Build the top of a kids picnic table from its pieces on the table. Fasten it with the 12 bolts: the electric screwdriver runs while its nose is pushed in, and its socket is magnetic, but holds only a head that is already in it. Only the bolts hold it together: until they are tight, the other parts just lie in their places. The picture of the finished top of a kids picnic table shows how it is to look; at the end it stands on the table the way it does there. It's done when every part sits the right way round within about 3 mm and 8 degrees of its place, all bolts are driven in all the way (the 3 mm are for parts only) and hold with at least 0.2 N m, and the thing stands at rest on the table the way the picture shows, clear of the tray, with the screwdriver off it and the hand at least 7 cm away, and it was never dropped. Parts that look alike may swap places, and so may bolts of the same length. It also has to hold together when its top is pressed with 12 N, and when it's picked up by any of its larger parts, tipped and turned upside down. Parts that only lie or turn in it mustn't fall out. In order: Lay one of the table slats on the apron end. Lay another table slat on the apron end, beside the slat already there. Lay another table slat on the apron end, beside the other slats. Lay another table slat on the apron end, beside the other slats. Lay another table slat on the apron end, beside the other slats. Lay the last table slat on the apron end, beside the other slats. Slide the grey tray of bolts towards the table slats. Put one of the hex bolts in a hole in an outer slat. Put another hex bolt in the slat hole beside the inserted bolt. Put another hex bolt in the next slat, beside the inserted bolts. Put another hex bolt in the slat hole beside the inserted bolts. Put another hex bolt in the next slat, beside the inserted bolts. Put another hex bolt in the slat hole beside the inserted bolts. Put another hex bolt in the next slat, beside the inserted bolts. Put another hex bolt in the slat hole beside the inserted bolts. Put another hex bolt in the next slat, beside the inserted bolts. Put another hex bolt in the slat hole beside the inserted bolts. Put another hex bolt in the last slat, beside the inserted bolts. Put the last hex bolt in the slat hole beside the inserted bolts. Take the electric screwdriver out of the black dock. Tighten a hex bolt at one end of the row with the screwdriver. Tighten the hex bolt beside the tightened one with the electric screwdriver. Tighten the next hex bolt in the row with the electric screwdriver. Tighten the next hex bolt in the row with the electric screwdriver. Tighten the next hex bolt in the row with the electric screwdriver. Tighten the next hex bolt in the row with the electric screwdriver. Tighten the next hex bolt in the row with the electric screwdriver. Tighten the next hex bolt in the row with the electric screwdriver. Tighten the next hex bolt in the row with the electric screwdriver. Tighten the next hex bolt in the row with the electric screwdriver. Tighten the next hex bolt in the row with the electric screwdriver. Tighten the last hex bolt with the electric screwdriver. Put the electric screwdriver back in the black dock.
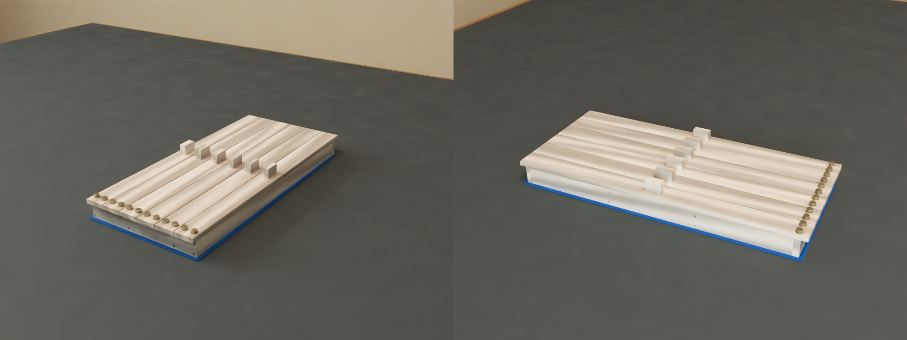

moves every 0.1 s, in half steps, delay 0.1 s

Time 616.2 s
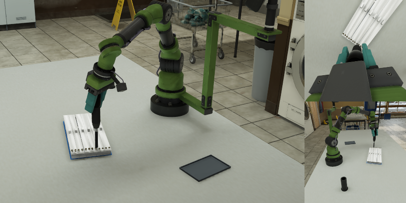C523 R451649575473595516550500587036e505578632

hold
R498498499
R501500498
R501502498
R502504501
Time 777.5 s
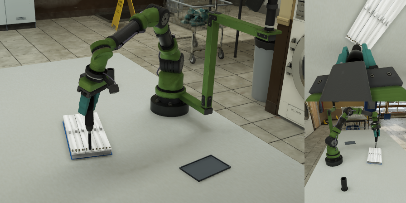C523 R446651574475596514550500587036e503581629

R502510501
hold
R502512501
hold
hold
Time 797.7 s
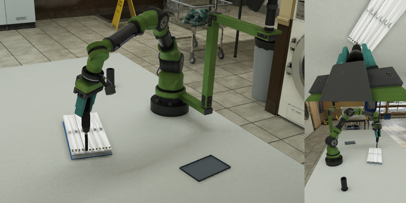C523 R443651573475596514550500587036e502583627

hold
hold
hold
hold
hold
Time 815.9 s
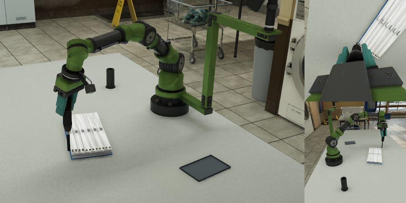C523 R428649569475596515550499587036e491595621

hold
hold
hold
hold
hold
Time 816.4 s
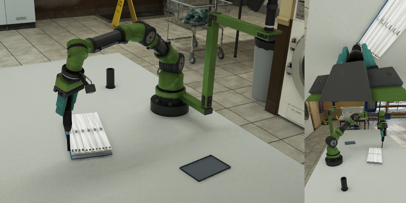C523 R428649569475596515550499587036e491595621

hold
hold
hold
hold
hold
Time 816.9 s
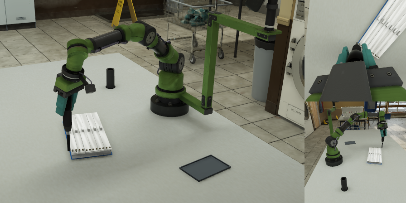C523 R428649569475596515550499587036e491595621

hold
hold
hold
hold
hold
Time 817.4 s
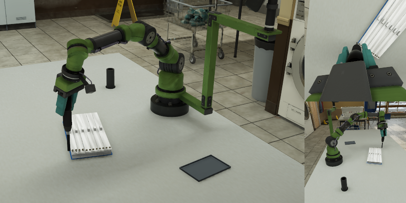C523 R428649569475596515550499587036e491595621

hold
hold
hold
hold
hold
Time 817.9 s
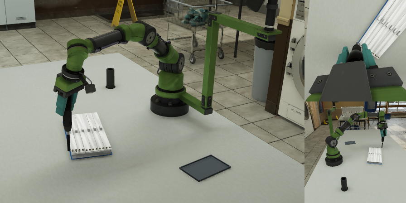C523 R428649569475596515550499587036e491595621

hold
hold
hold
hold
hold
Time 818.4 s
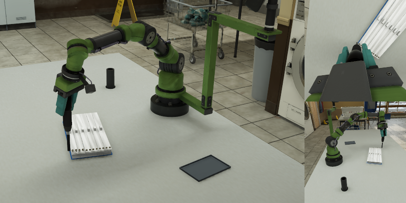C523 R428649569475596515550499587036e491595621

hold
hold
hold
hold
hold
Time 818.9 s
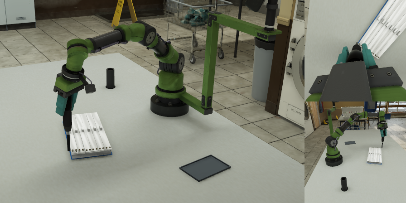C523 R428649569475596515550499587036e491595621

hold
hold
hold
hold
hold
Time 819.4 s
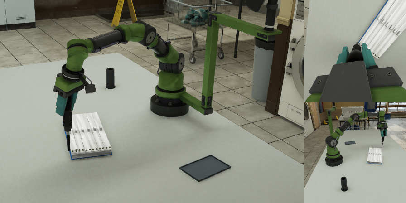C523 R428649569475596515550499587036e491595621

hold
hold
hold
hold
hold
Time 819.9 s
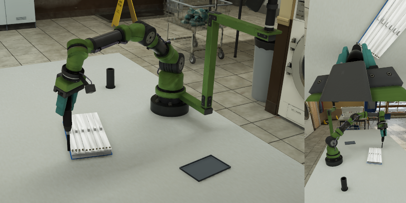C523 R428649569475596515550499587036e491595621

hold
hold
hold
R503496499
R504494500
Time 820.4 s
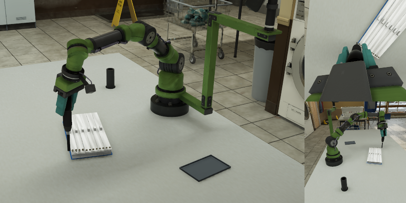C523 R428649569475596515550499587036e491595621

R517492504
R531492508
R538494510
R543498511
R535500508
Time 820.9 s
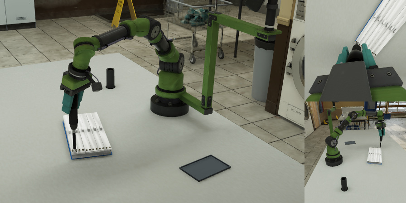C523 R434647570475596515550500587036e496589624

R523500505
R511498502
hold
hold
hold
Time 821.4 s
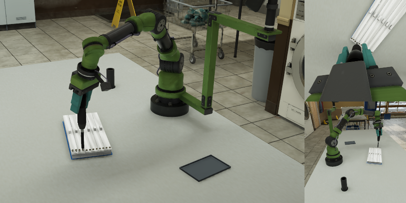C523 R440648571475596515550499587036e500586626

hold
hold
hold
hold
hold
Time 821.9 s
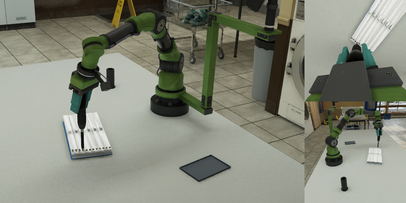C523 R440648571475596515550499587036e500586626

hold
hold
hold
hold
hold
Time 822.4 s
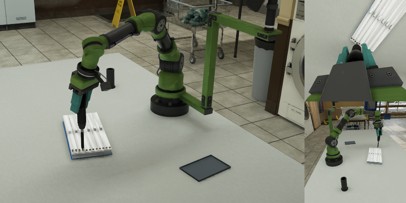C523 R440648571475596515550499587036e500586626

hold
hold
hold
hold
hold
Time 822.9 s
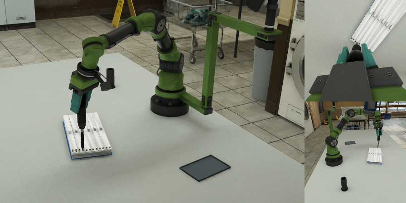C523 R440648571475596515550499587036e500586626

hold
hold
hold
hold
hold
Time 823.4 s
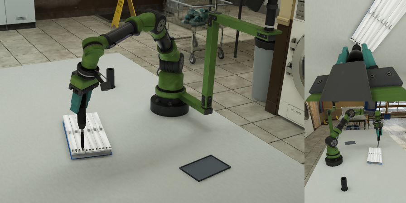C523 R440648571475596515550499587036e500586626

hold
hold
hold
hold
hold
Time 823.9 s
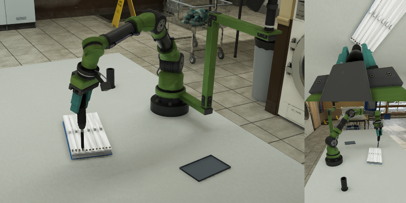C523 R440648571475596515550499587036e500586626

hold
hold
hold
hold
R500502500
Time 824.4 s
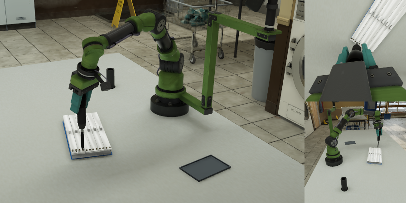C523 R440648571475596515550499587036e500586626

R500504500
R502504501
R502502501
R500502500
hold
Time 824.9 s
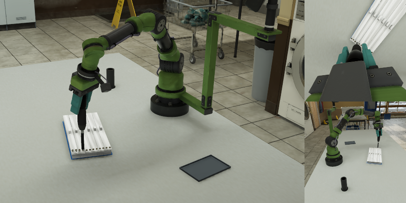C523 R440649572475596515550499587036e500586626

hold
hold
hold
hold
hold
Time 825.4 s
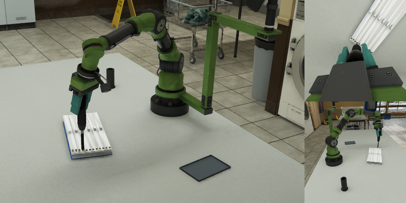C523 R440649572475596515550499587036e500586626

hold
hold
hold
R502500501
hold
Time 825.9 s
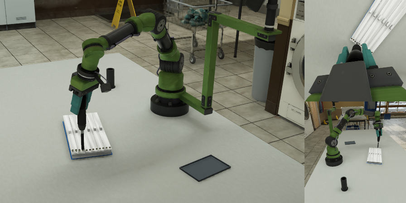C523 R440649572475596515550500587036e500585626

R503500502
hold
R502500504
hold
hold
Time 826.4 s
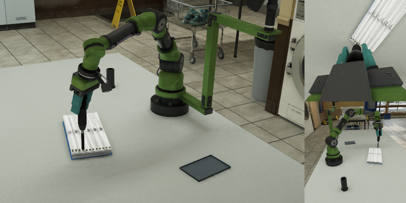C523 R440649572475596514550500587036e500585626

R500502500
R500506500
R502508501
R502508504
R502510504
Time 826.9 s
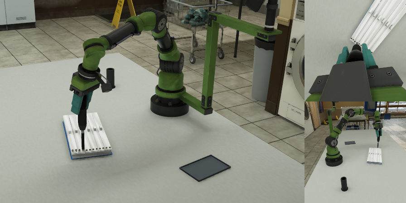C523 R440649572475596514550500587036e500584627

R501510503
hold
R502508501
hold
hold
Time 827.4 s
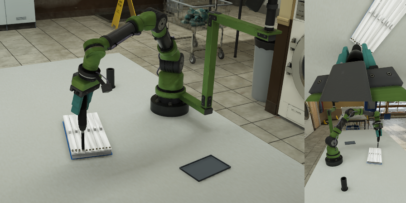C523 R440649572475596514550501587036e500585626

hold
hold
hold
hold
hold
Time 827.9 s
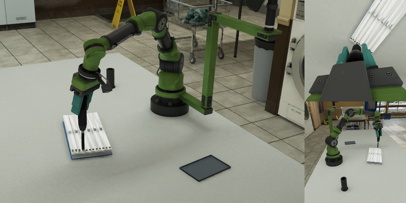C523 R440649572475596514550501587036e500585626

hold
hold
hold
hold
hold
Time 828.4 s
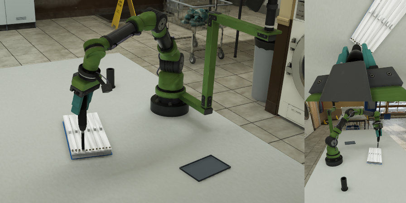C523 R440649572475596514550501587036e500585626

hold
hold
hold
hold
hold
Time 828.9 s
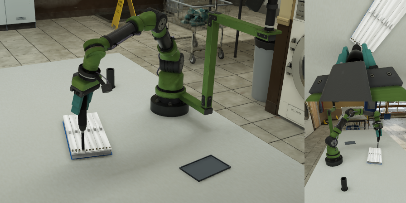C523 R440649572475596514550501587036e500585626

hold
hold
hold
hold
hold
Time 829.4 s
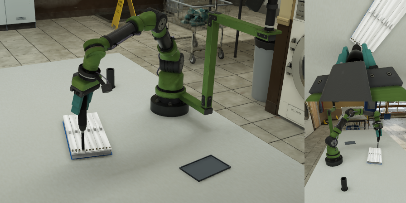C523 R440649572475596514550501587036e500585626

hold
hold
hold
hold
hold
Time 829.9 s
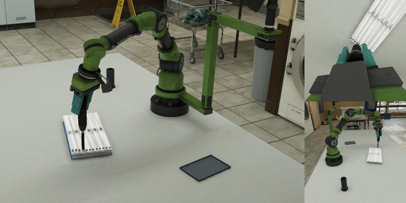C523 R440649572475596514550501587036e500585626

hold
hold
hold
hold
hold
